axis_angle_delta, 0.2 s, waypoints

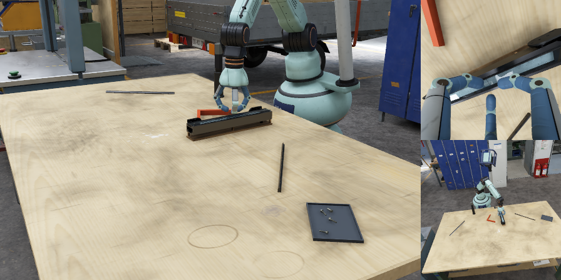R 449 298 63, 4 2 -100, -60 80 -1, 28, tips 0 -22 133, 19 11 133, -19 11 132. Base. Camera 1154 1549 489, -42 -84 -34, -89 45 -1

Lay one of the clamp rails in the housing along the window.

position: 0.0 0.0 0.9; gripper: 2.8; thumb: 0.0 -0.1 0.0; index: 0.0 0.0 0.0; middle: 0.0 0.0 0.0
base: 0.0 0.0 0.0
